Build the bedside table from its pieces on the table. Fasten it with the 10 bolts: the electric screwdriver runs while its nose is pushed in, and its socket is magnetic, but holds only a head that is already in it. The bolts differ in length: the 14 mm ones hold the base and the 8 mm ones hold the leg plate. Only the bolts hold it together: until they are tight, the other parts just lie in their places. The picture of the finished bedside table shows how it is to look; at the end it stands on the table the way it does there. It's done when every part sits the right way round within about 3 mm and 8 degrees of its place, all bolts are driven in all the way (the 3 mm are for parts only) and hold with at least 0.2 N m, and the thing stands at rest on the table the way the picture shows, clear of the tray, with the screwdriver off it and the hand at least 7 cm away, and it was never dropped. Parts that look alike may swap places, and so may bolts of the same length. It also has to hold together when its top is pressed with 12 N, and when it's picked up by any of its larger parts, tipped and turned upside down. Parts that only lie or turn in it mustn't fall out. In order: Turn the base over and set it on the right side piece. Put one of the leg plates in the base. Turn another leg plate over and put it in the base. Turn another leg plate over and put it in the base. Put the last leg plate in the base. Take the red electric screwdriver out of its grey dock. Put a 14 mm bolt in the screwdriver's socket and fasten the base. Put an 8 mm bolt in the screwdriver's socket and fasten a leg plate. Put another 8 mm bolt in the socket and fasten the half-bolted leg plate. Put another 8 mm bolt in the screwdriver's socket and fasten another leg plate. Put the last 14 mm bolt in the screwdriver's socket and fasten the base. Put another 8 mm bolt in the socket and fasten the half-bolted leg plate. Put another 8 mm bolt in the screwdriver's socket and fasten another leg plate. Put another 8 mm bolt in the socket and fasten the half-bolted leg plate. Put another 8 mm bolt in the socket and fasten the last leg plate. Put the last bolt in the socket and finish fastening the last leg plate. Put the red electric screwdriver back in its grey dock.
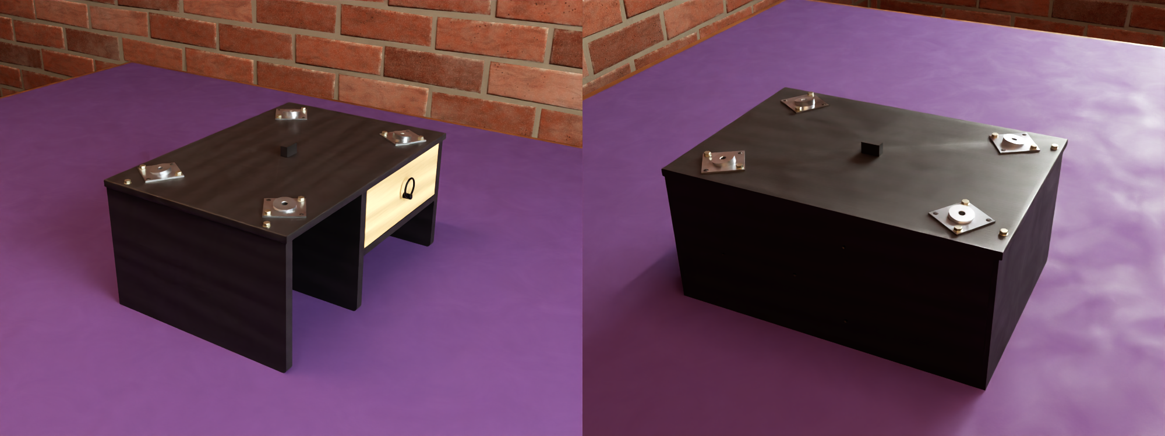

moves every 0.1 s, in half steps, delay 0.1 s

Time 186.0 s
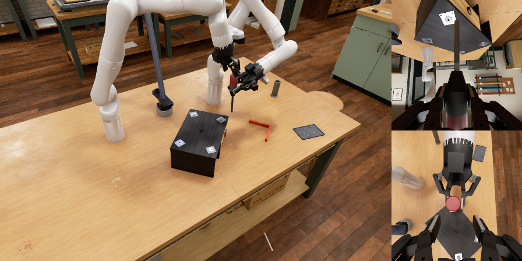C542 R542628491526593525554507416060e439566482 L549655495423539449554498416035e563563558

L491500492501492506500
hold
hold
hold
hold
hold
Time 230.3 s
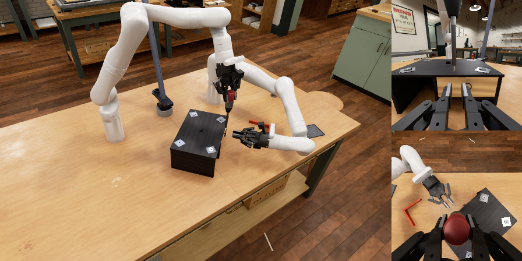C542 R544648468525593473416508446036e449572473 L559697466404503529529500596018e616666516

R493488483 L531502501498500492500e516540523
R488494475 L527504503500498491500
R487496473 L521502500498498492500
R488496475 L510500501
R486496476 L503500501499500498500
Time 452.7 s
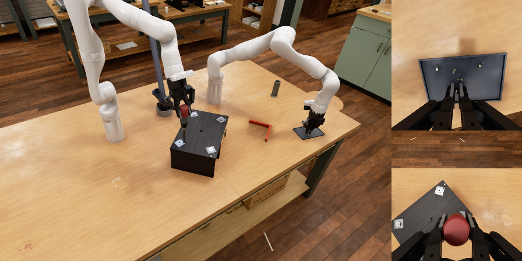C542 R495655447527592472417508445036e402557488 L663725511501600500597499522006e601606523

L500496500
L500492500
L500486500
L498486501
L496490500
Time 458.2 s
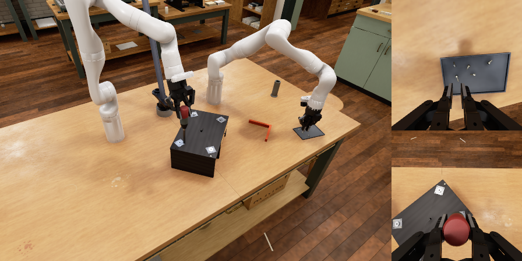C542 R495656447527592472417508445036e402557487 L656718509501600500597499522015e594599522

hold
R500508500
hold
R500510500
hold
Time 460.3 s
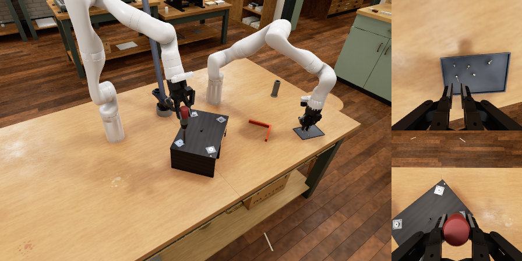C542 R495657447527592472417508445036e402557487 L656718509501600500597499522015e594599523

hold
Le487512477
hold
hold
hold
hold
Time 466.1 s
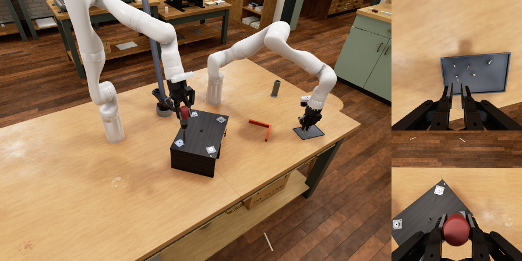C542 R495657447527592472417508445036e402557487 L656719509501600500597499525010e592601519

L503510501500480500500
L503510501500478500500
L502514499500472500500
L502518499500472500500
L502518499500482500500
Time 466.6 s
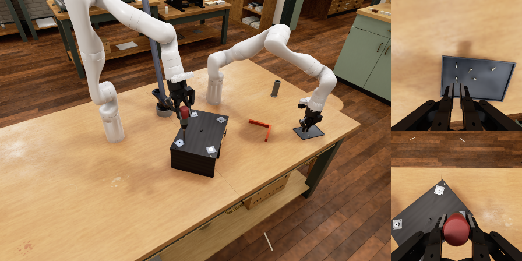C542 R495657447527592472417508445036e402557487 L656722509501600500590499545011e593604517

L503518501
L500514500
L500510500
L500504500
hold
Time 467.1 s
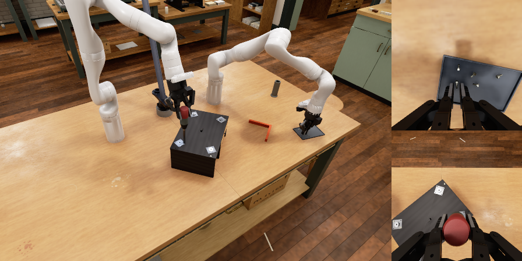C542 R495657447527592472417508445036e402557487 L656725508501600501587499549011e594606516

hold
L500502500500500500494
L500502500500500500494
L500502500500500500494
L500502500500500500497
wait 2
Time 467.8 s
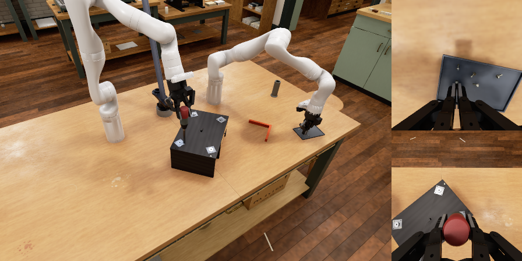C542 R495657447527592472417508445036e402557487 L656725508501600501587499549002e594606516

hold
L498504501
hold
hold
L500506500
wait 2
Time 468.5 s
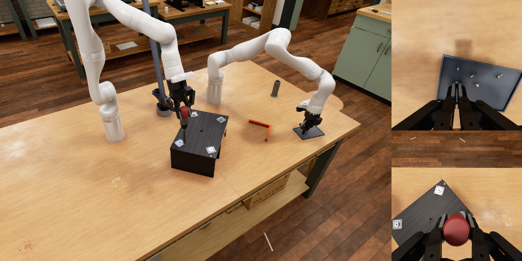C542 R495657447527592472417508445036e402557487 L656725508501600501587499549003e594606516

hold
hold
hold
hold
hold
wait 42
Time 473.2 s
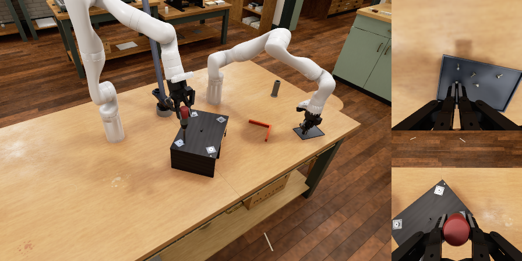C542 R495657447527592472417508445036e402557487 L656725508501600501587499549003e594606516

hold
hold
hold
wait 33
R500508500 L500500500
R500500500 L500482500
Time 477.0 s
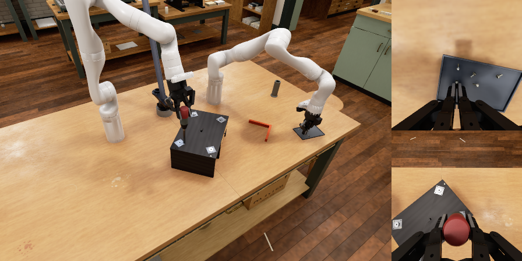C542 R496657447527592472417508445036e402557487 L656725508501600501587499549003e594606516

R500492500 L499456498500506500500
R498482501 L499432494499516498500
R501466502 L492432493500530500500
R509444504 L483448494501546502500
R523440508 L478464494501556502500
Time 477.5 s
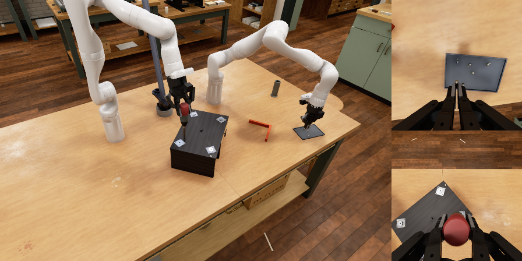C542 R496650448527592472417508446036e401557488 L655711508501600500596499529003e589598520

R550452523 L479478496500560500500
R572470533 L479484496500562500500
R583482538e573510463 L480490493501562502500
R587482540 L476494490499564503500
R591486543499500498500 L477496492499564503500
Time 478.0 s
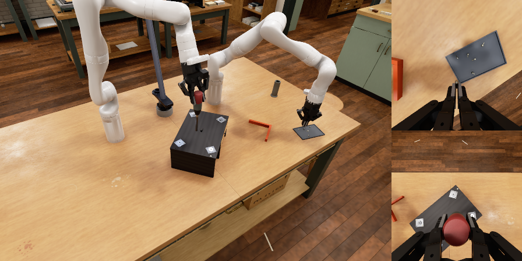C542 R516641457527592472416508446036e416559481 L650707507500600499594500466003e587591525

R591488543 L477496492499564503500
R591488543 L475496489499566503500
R587488540 L476494490498566501500
R583492538 L474494491499564503500
R573500532 L474496491499564503500
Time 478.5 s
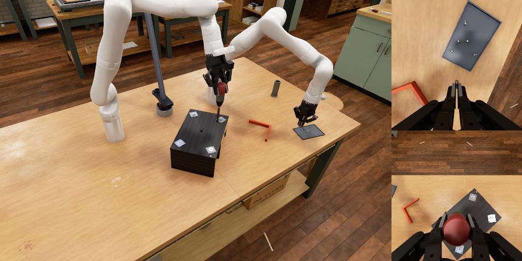C542 R539639468527592472416508446036e440567478 L646706504497600499557501418003e587588530

R547514522 L473494488498566504500
R521522509 L473494490498566504500
R507516501 L472494491498566505500
L472494491498566505500
L473492488496566505500
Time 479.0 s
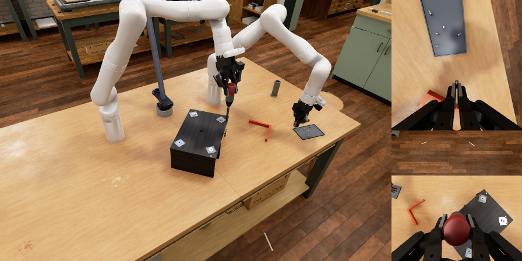C542 R544642470527592472416508446036e447570479 L641705499493600500505500400003e588585534

L471494489497566506500
L471494489495566507500
L468494488495566507500
L470494492495564507500
L469496490494564510500
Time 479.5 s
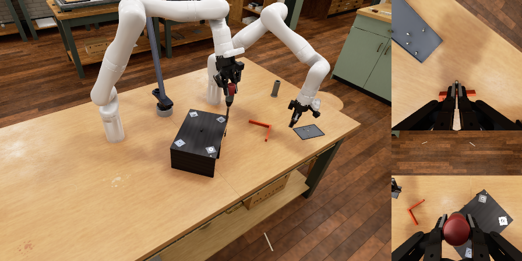C542 R544642470527592472417508446036e447570479 L632703494487599502441494419003e590584538

L471496489494564510500
L472496491493562511500
L467494491491562512500
L467494491491564512500
L464492486489564513500
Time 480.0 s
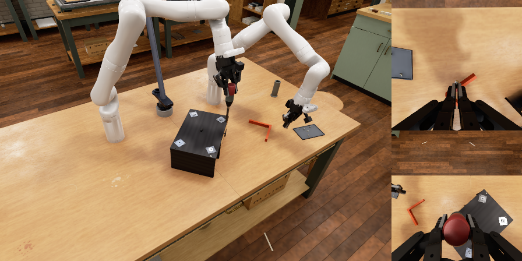C542 R544642470527592472417508446036e447570479 L623702489479598504407481468003e593585540

L464494486490562515500
L464494488488562516500
L461494488488564516500
L461494488487562517500
L460492486486560520500
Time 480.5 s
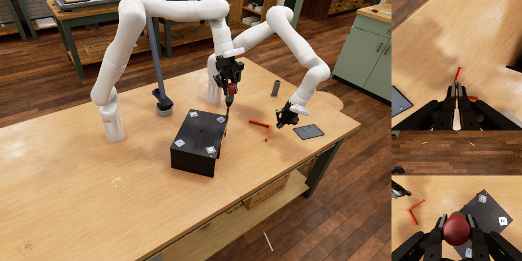C542 R544642470527592472417508446036e447570479 L611700484469595508409468526003e598588541

L460494486485558522500
L456492483483558523500
L455490486482556524500
L454490484481556527500
L449490483478556531500
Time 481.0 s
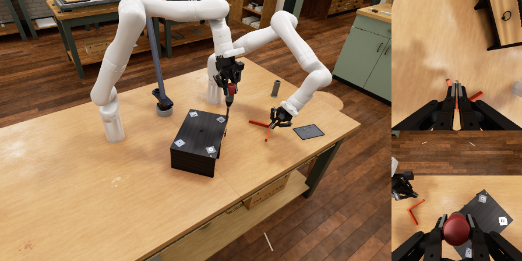C542 R544642470527592472417508446036e447570479 L599697481456589513440460570003e605596541

L444490481476554534500
R500498500 L438488480474554540500
L432486477475554544500
L425486473473548550500
L420486472471544555500
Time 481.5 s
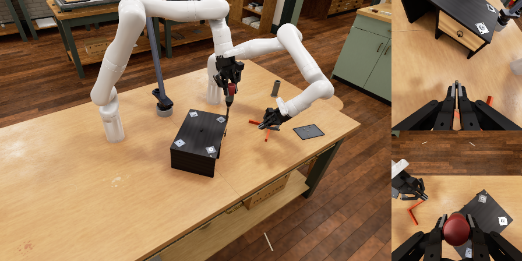C542 R544642470527592472417508446036e447570479 L582692476434572520496470595003e614612535

L415484472473536559500
L412480470480526562500
L412480470488518564500
L411482472495512565500
L413486480499506556500
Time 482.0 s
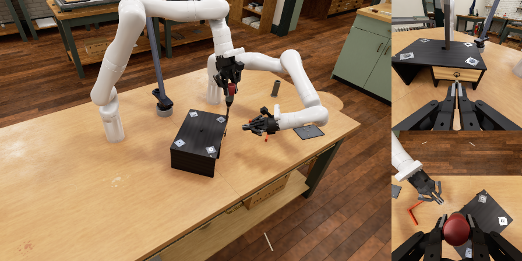C542 R544642470527592472417508446036e447570479 L560687468408527528528497596003e619640523

L419494491504502539500
L429498501505500525500
L444504506
L469504506502498503500
L488502502
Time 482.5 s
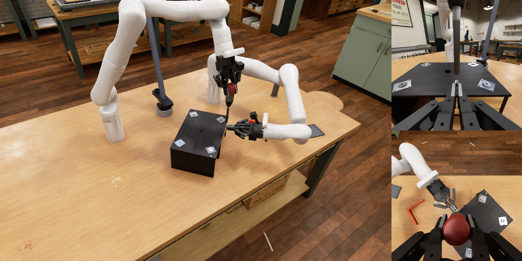C542 R544642470527592472416508446036e447570479 L546687468405512529529500596003e619650520

hold
hold
hold
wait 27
R500506500 L500506500
R499522498 L502518499
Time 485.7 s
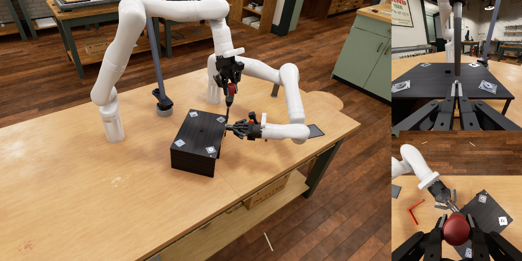C542 R544643470527592472417508446036e447570479 L546688468405512529529500596003e619650521

R498538497 L502532499
R498542497 L500534500
R498536501 L500528500
R498528501 L500520500
R500520500 L500512500
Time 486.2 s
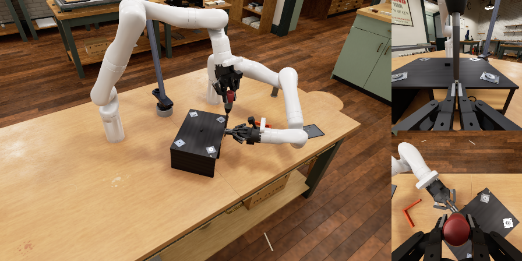C542 R544653469527592472416508446036e447570478 L546695468405512529529500596003e619655519

R500512500 L500506500
R500506500
R500506500
R500508500
R498510501
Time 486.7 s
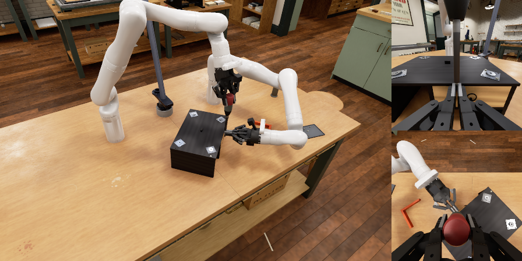C542 R544655469528592472417509446036e447571477 L547696468405512529529500596003e619656519

R498512501
hold
L500494500499502503500
R500510500 L500496500501500506500
L498498501503500510500
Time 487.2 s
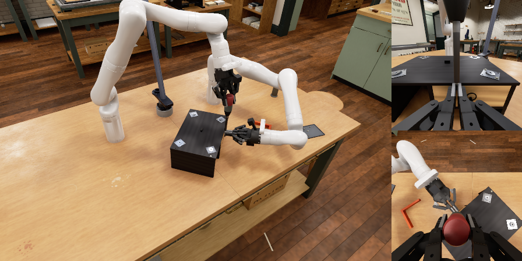C542 R544655470528592472417509446036e447570477 L547697468405511529529500596003e618656519

R502510499 L500498500505500513500
L498496501503500514500
R502510499 L498498501502500512500
R502510499 L500498500503500510500
R501510497 L499498498
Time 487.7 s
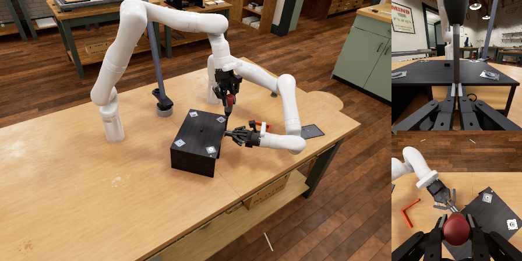C542 R544656469528592472417509446036e448571477 L547697468404501529529500596003e618664518

R499506498
R499498498
R498494501
R498496501
hold
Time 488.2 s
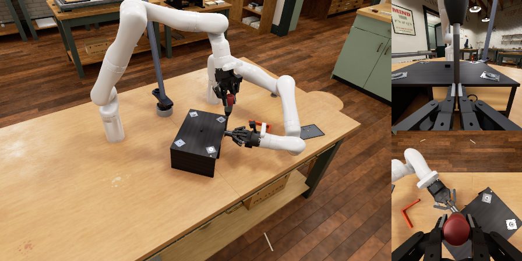C542 R544655469528592472417508446036e448571477 L547697468404500529529500596002e618664518

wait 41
L500500500500500500512
hold
hold
hold
hold
hold
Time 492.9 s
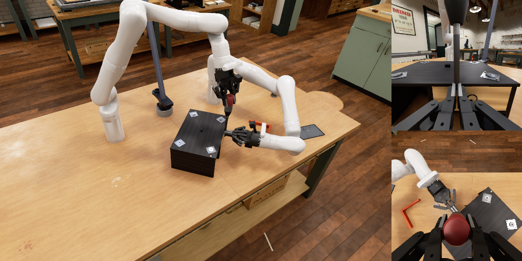C542 R544655469527592472416508446036e448571477 L547697468404500529529500596018e618664518

hold
R503488501 L516500496500492500500
R503474501 L534498487500482500500
R500462500 L563500485498474497500
R495456496 L580504487493472492500
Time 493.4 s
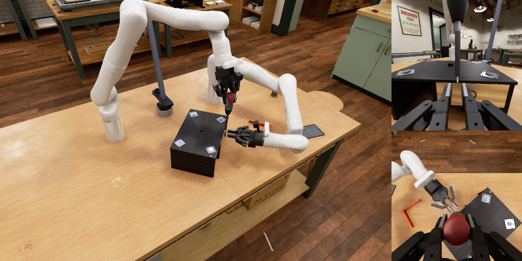C542 R544651469527592472417508446036e447570478 L554697467402501519519500598018e622663524

R472466484 L595508497488476484500
R442480466 L600510510485486474500
R418492457 L598510523482496464500
R408492455500500500500 L599512533479504459494
R404492456 L594512536478508457500
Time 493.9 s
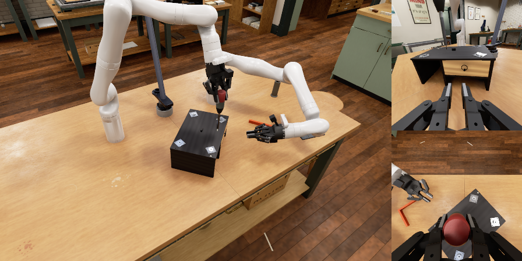C542 R526646460528592472417509445036e430563477 L581699473405531506511513598018e629651537

R404494453 L595512538480510456500
R405494455 L599510536480510456504
R406494456 L602510534480510456500
R406494456 L604512533480510456500
R407494454 L604512533482512455500
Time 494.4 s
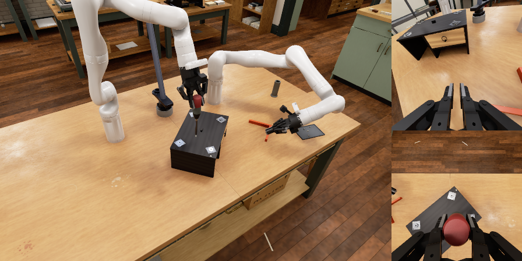C542 R501645447528592472417508445036e406557485 L606701483425566504527524593012e630633547

R411498456 L605510535484514456500
R416506460 L601510537489518456500
R442518475 L600510538491520455500
R473528488 L600510535491522455500
R494524497 L606510537491520455500
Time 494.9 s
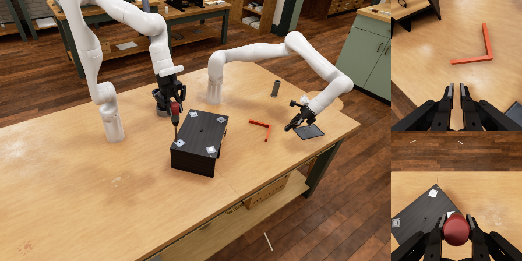C542 R486650440527592472416508446036e394557495 L631704494458591506551518584012e627619554

L602508534491520457500
R501498502 L600506535491520455500e490456543
L598510534491520455500
L584524531492518461500
L564542524492514470500
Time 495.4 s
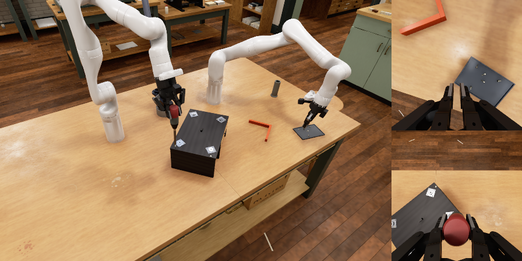C542 R486650440527592472416508446036e394557495 L653708503492600503568503574012e625609565

L538552515496508481500
L517550506
L502534496498500497500
L500516500
hold
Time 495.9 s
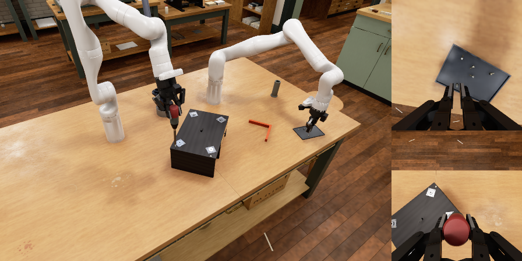C542 R486650440527592472417508446036e394557495 L659719505501600501570499571012e626611567

hold
hold
hold
hold
hold
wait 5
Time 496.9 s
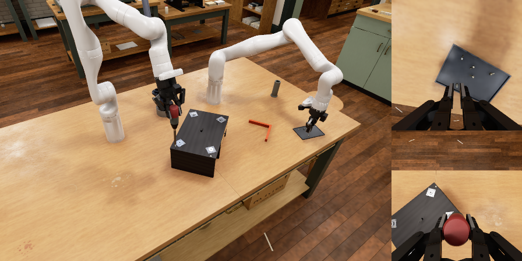C542 R486650440527592472416508446036e394557495 L659719505501600501570499571012e626611567

hold
hold
hold
hold
hold
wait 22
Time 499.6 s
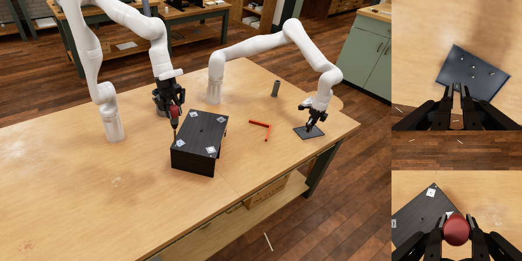C542 R486650440527592472416508446036e394557495 L659719505501600501570499571012e626611567

hold
hold
hold
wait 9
R500500500 L500502500
R500502500 L502508499
